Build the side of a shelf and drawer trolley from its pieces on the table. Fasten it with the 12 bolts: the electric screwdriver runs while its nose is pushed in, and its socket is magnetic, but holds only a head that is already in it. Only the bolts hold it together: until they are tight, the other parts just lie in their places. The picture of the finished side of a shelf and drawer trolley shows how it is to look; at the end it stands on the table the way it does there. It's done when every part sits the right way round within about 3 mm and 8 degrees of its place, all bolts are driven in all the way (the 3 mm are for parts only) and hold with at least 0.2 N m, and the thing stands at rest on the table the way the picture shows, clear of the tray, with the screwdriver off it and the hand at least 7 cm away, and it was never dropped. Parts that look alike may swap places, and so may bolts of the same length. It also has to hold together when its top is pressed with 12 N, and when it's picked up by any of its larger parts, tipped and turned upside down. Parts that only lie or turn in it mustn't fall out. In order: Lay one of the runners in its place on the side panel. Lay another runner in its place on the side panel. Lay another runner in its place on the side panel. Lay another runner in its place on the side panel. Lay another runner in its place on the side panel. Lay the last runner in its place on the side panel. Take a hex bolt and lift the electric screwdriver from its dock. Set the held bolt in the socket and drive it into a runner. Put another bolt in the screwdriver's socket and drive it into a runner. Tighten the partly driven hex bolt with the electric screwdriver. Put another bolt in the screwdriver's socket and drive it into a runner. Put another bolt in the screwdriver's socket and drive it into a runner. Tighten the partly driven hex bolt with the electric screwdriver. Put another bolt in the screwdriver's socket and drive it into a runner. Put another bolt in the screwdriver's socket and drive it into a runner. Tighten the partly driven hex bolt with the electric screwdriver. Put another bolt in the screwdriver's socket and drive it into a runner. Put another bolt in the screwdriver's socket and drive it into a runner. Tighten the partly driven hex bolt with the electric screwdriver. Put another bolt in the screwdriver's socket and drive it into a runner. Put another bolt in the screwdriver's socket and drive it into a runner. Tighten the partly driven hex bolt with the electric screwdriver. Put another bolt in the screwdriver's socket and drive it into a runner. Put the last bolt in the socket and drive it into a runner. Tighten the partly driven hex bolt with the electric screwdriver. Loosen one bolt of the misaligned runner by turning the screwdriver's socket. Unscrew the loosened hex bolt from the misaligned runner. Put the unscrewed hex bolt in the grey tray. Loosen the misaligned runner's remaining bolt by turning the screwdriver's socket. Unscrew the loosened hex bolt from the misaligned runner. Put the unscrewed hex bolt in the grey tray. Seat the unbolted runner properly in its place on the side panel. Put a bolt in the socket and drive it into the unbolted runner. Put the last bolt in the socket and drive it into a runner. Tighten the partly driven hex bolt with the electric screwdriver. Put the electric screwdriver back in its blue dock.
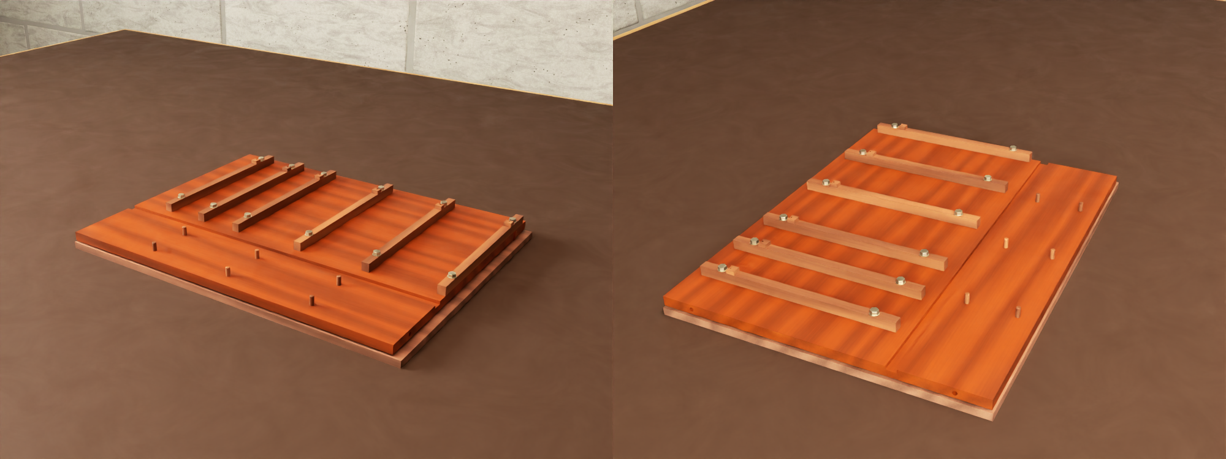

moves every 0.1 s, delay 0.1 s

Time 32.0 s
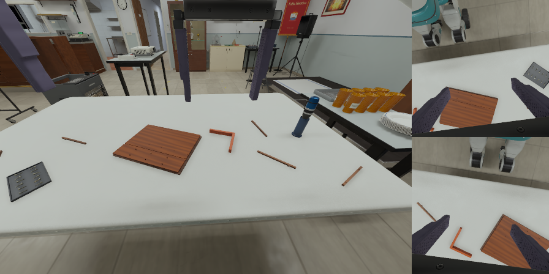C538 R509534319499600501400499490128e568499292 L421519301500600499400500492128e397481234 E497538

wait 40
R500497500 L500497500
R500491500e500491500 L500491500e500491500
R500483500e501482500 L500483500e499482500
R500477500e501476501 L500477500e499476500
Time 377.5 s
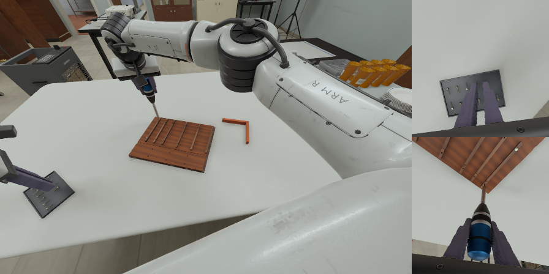C550 R440586378483586549406500467037e515526310 L370615286504600504584498445011e370551210 E480550

L496516499
L499508500
L501502500
hold
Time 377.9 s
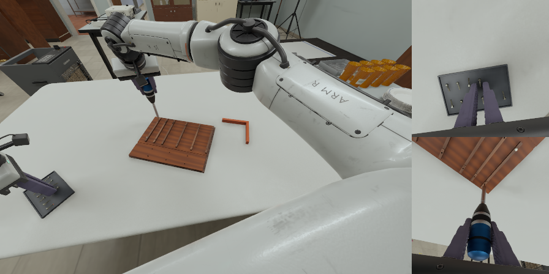C550 R440586378483586549406500467037e515526310 L367622285500600501585500447011e371553211 E480550

hold
hold
hold
hold
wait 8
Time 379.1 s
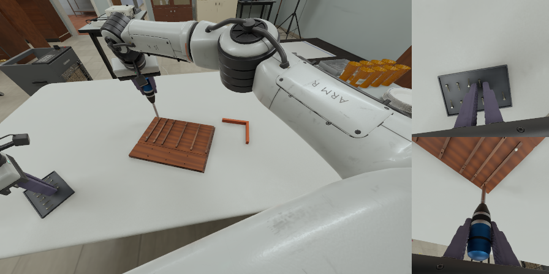C550 R440586378483586549406500467037e515526310 L368622285500600501584501447011e371553211 E480550

hold
hold
hold
hold
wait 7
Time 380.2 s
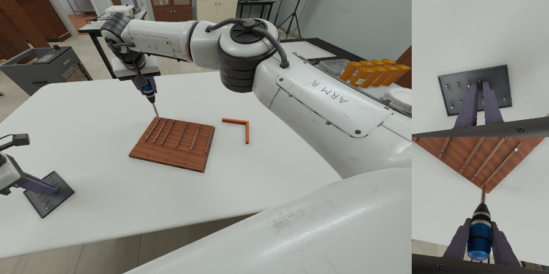C550 R440586378483586549406500467037e515526310 L368622285500600501584501446011e371553211 E480550

hold
hold
hold
hold
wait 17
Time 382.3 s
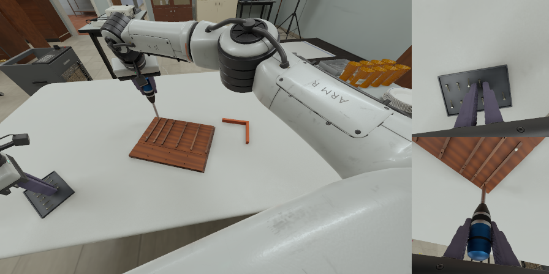C550 R440586378483586549406500467037e515526310 L368622285500600501584501446011e371553211 E480550

R500499500 L500501500
R500501500 L500504500500501500500
R499502500 L500506500
R500502501 L499505500
R501501500 L499503499500500500488
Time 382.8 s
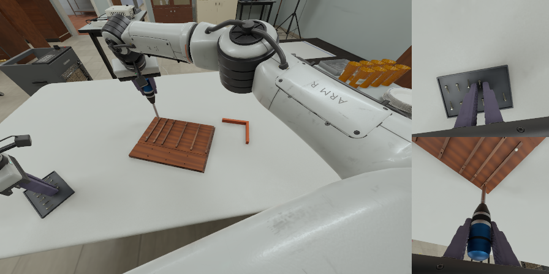C550 R439587378483586548406500467037e515527310 L368623285500600501584501446011e371554211 E480550

R502500499 L500502499
R501500498
R499501498
R498500499
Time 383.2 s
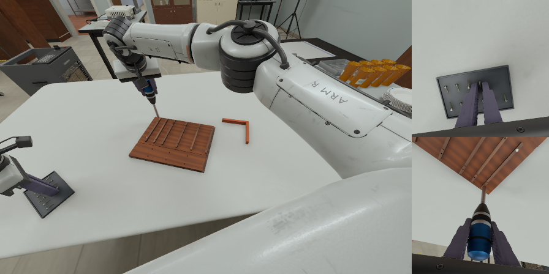C550 R440588378483586549406500467037e516527311 L367624285500600501584500446002e371554211 E480550

R498499501
R499499502
R501500500
L500500500
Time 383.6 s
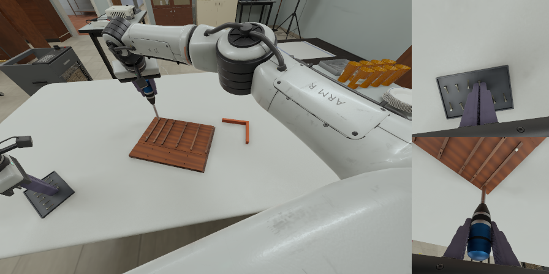C550 R439588378483586548406500467037e515527310 L367624285500600501584500446001e371554211 E480550

L500498499
L500495500
L500492500
L500493500
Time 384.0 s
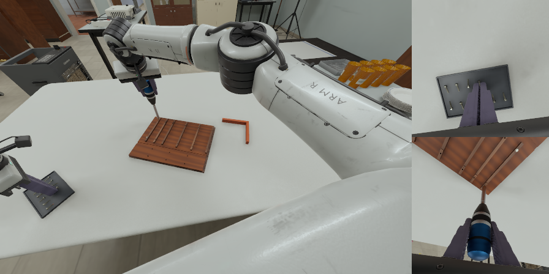C550 R440588378483586549406500467037e515527311 L368623285500600501584501446001e371553211 E480550

hold
hold
hold
hold
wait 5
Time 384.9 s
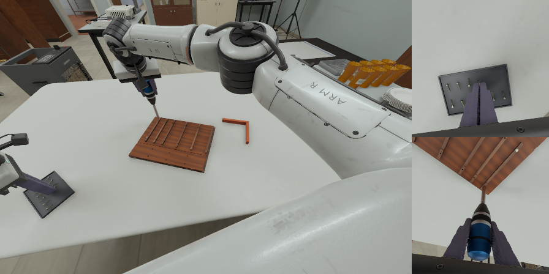C550 R439588378483586549406500467037e515527311 L368621285500600501584500446001e371553211 E480550

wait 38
R500500499
R500502499
R500502500
R499502500
R499501500
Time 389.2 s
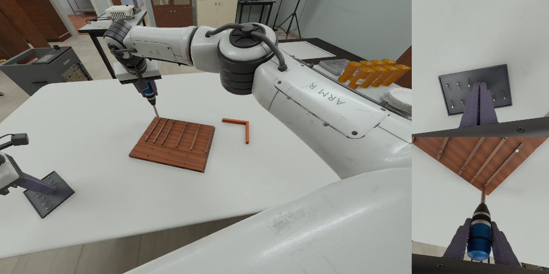C550 R439589378483586549406500467037e515527311 L368621285500600501584500446001e371553211 E480550

R500500501
R502500500
R502501498
R501501498
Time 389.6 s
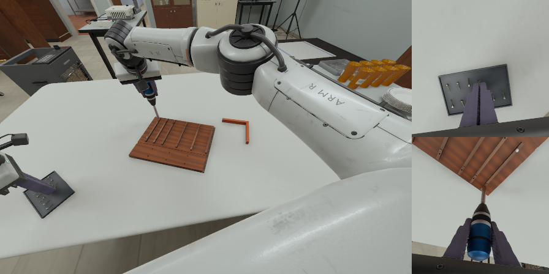C550 R440590378483586549406500467037e515528311 L368621285500600501584500446001e371553211 E480550

R499501498
R498500500
R499500502
R501500502
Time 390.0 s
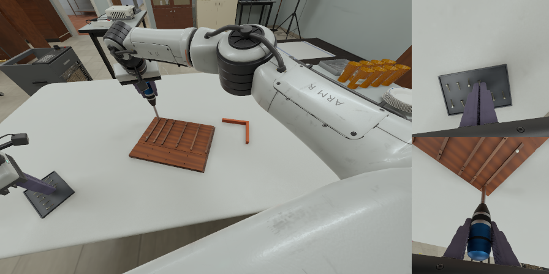C550 R439590378483586549406501467037e515528311 L367621285500600501584501446001e371553211 E480550

R503500501
R502500499
R499500499
R498500499
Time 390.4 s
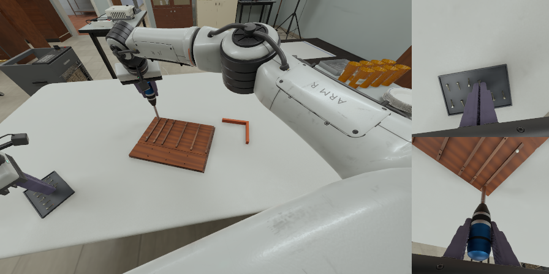C550 R440590378482586549406500467037e516527312 L367621285500600501584500446001e371553211 E480550

hold
hold
R500500500
hold
hold
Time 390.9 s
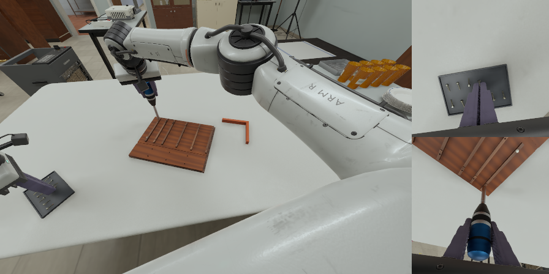C550 R439590378483586549406501467037e515528311 L367621285500600501584500446001e371553211 E480550

hold
hold
hold
hold
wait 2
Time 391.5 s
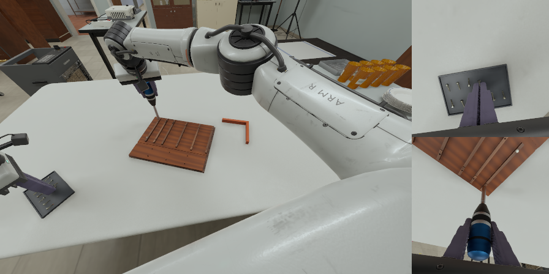C550 R439590378483586549406501467037e515528311 L367621285500600501584501446001e371553211 E480550

hold
hold
hold
hold
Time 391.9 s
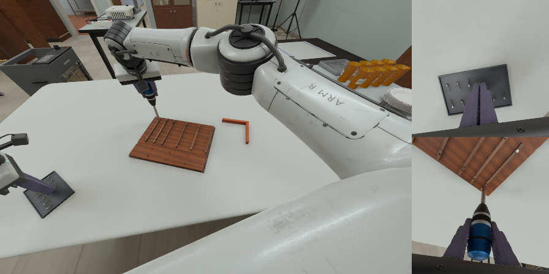C550 R439590378483586549406501467037e515528311 L367621285500600501584501446001e371553211 E480550

hold
hold
hold
hold
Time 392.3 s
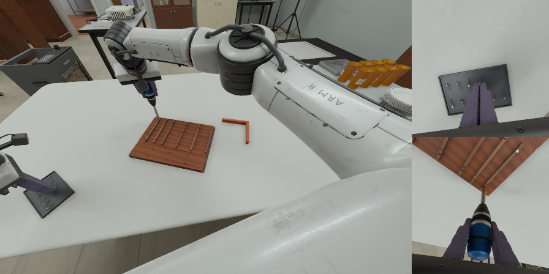C550 R439590378483586549406501467037e515528311 L367621285500600501584501446001e371553211 E480550

hold
hold
hold
hold
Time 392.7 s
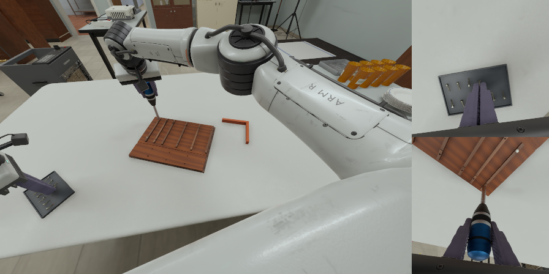C550 R439590378483586549406501467037e515528311 L367621285500600501584501446001e371553211 E480550

hold
R499502500
R499504500
R499506500
R500506500
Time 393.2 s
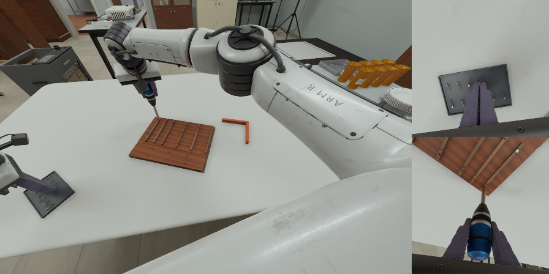C550 R439590378483586549406501467037e515528311 L367621285500600501584501446001e371553211 E480550

hold
hold
R499505500
hold
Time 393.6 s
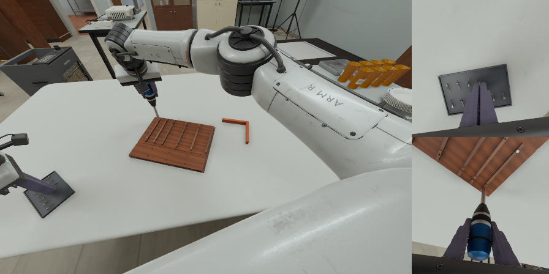C550 R439591378483586549406501467037e515528311 L367621285500600501584501446001e371553211 E480550

hold
hold
hold
hold
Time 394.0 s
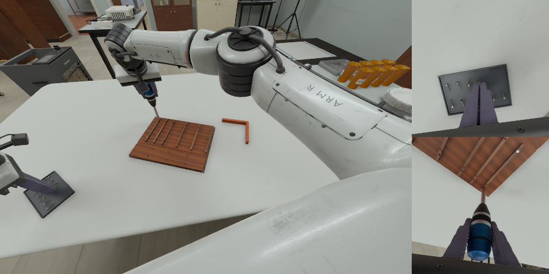C550 R439591378483586549406501467037e515528311 L367621285500600501584501446001e371553211 E480550

hold
hold
hold
hold
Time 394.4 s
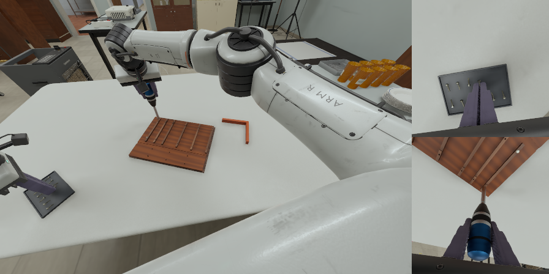C550 R439591378483586549406501467037e515528311 L367621285500600501584501446001e371553211 E480550

hold
R500503500
R500500500
R500498501
